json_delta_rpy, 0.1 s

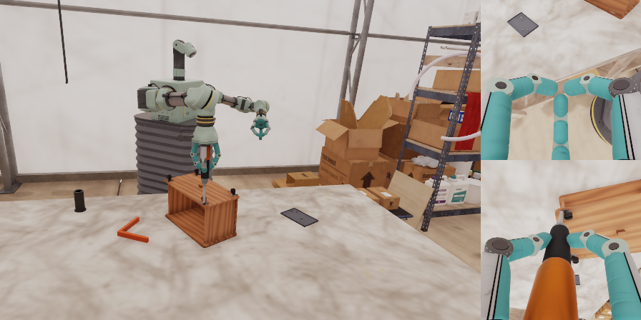R 509 -600 317, 3 -2 -100, -37 93 -3, 21, tips 0 -21 144, 15 8 144, -14 10 144. L 465 149 263, 27 -76 -59, -77 -54 34, 9, tips 0 13 133, 11 -6 133, -11 -6 132. Base. Camera 1003 -1557 705, -34 89 -31, 93 37 6

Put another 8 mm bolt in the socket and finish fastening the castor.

{"right": {"position": {"x": 0.0, "y": -0.1, "z": -0.4}, "grip": 0.05}}
